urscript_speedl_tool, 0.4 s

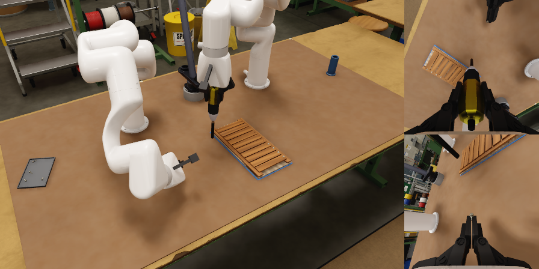R -85 809 822, 28 52 81, 45 67 -59, 2. L 34 606 941, -1 100 1, -94 -1 35, 33. Camera 900, 0 64 77, 100 1 0

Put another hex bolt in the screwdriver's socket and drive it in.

speedl(in_tool([0.132, 0.037, 0.127, 0.32, 0.56, -1.58]), a=5) # right
rq_move(255) # right
speedl(in_tool([0.000, 0.000, 0.000, 0.00, 0.00, 0.00]), a=5) # left
rq_move(255) # left
